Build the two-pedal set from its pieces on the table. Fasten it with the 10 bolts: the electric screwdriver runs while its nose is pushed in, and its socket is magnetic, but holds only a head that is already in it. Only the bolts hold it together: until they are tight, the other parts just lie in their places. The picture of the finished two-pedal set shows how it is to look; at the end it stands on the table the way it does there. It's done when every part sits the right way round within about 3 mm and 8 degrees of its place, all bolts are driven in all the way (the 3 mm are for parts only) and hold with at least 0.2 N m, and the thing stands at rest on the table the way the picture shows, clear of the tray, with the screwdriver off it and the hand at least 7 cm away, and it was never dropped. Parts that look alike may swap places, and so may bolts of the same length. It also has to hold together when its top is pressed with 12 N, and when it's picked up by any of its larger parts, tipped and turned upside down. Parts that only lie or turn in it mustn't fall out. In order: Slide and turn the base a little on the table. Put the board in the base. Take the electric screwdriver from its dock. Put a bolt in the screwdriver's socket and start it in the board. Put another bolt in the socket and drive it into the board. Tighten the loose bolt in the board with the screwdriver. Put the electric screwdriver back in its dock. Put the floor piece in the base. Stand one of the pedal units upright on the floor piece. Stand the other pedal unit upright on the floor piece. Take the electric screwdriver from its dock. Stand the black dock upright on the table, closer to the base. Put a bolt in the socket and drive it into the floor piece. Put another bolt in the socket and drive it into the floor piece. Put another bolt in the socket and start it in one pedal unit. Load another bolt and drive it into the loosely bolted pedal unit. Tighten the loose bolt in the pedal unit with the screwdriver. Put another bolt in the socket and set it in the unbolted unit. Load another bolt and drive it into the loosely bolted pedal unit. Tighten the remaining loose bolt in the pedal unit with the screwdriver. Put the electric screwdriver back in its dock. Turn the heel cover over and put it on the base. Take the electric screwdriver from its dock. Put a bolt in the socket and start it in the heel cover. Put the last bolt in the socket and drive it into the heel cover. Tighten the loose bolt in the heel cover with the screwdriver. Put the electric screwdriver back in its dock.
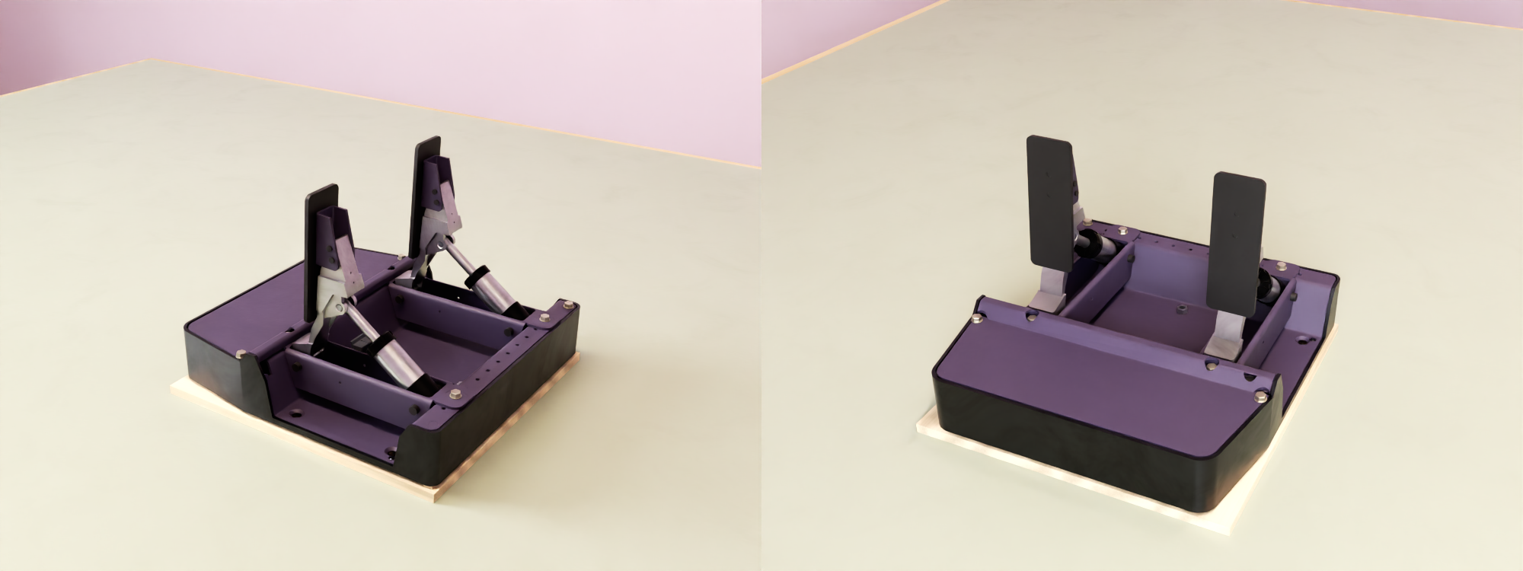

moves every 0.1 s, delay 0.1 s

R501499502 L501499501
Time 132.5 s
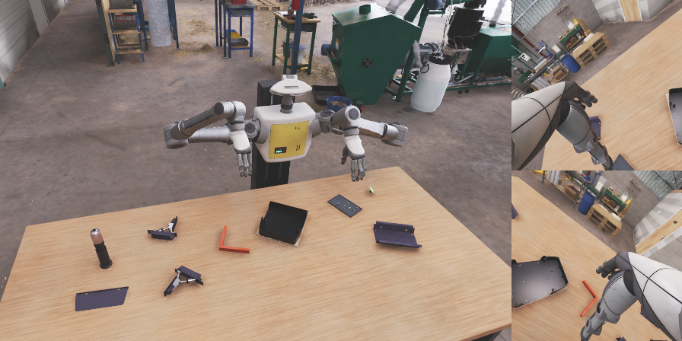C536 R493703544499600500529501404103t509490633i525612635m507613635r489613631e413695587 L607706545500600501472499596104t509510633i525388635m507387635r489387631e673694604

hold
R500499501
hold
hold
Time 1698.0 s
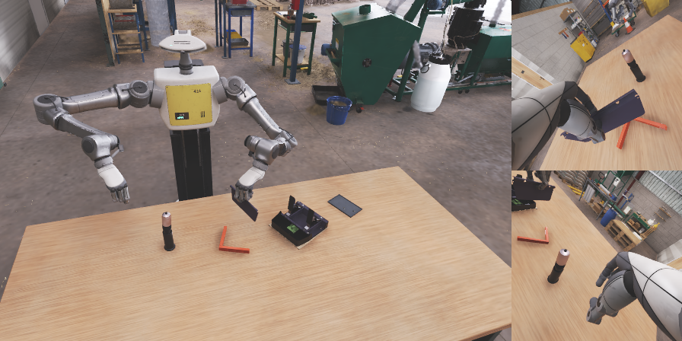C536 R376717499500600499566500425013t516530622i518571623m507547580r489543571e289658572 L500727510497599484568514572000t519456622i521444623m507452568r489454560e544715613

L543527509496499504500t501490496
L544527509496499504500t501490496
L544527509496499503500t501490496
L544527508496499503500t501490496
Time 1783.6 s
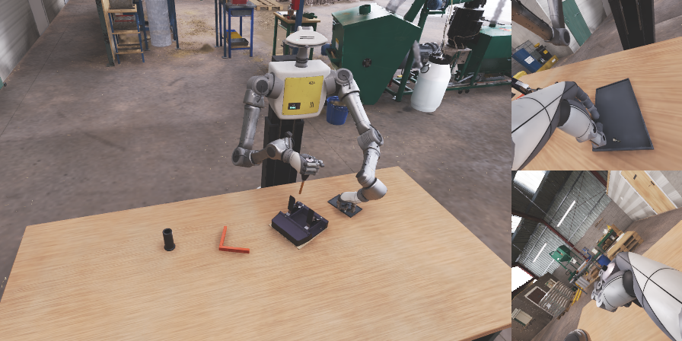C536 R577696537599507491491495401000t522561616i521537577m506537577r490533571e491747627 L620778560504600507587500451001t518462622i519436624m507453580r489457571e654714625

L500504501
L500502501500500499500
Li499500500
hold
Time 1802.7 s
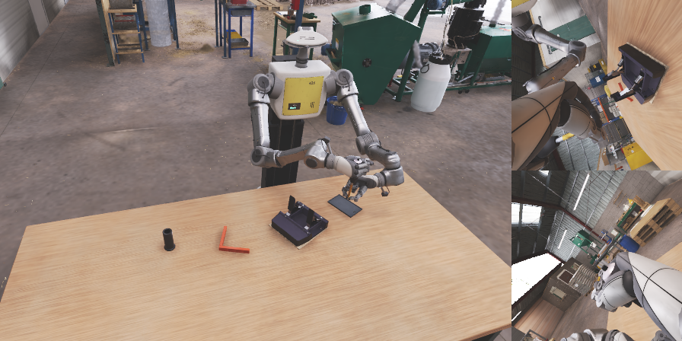C536 R621683526598496519519497402000t522561616i521538577m506537577r490533571e516729601 L605727522441524423580503440000t519455622i520443622m507451569r489453560e653722630

L502499499500515500500t498496498
L501499499500515500500t498497498
L499498501500505500500t498497498
L498497504500493500500t498497498
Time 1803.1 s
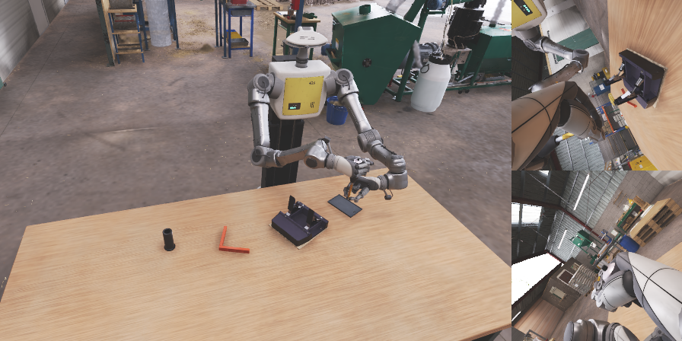C536 R621683526598496519518497402000t522561616i521538577m506537577r490533571e516729601 L605727522430523433569502428000t519455622i520443623m507451569r489453560e652712623

L499497505500491500500t498496499
Lt498496499
Lt498496499
Rr501510486 Lt498497498
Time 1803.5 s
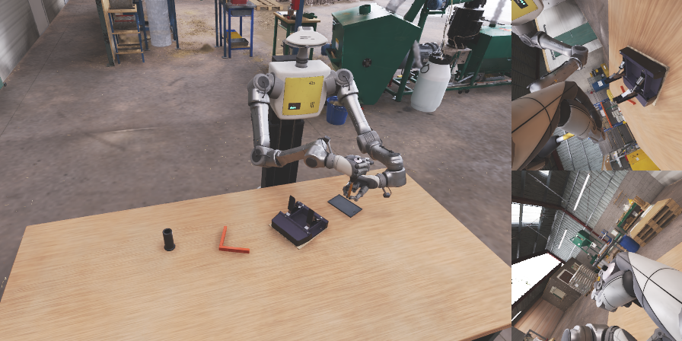C536 R621683526598496519519497402000t522561616i521538577m506537577r490533571e516729601 L605726522435524428575502433000t519455622i520443623m507451569r489453560e653718627

Lt498497498
Lt498497498
L499498503t498496499
L499500502t498496499r500501501
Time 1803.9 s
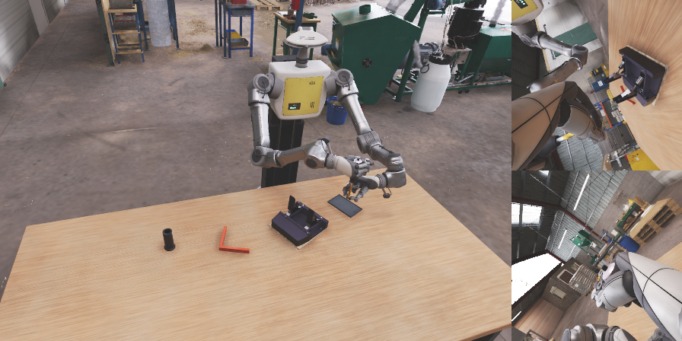C536 R621683526598496519519497402000t522561616i521538577m506537577r491533571e516729601 L605726522435523428575502433000t519456621i520443622m507451569r489453560e653718627

L499502501t498497499
Ri502512484r500510486 L499503501t498497499m500500501
L499503501t498497499i501503499
L500503502t498497499r500500501
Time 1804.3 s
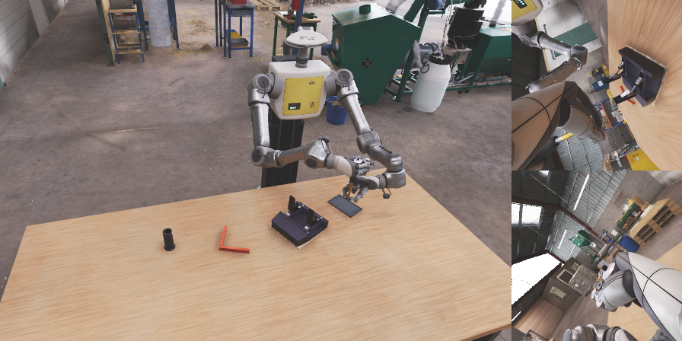C536 R621683526598496519519497402000t522561616i521537577m506537577r491533571e516729601 L605728522435523428575502433000t519455622i520443623m507452569r489454561e652718627

L500503502t498497499
L499502502t498497499i500504499
Lt498496499
L499500502t498496498m500501501
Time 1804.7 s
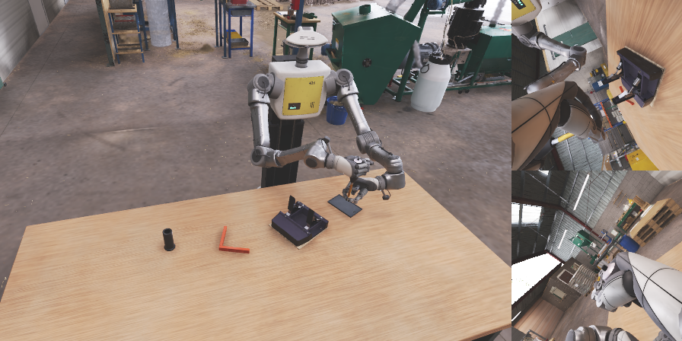C536 R621683526598496519519497402000t522561616i522537577m506537577r491533571e516729601 L605729522435523428575502433000t519455622i520444623m507451569r489454562e652718627

Ri501512485 Lt498496498
Lt498496498
Rr499510486 Lt498496498
Lt498496498
Lt498495498i501504498
L499500501t498495498m500499500
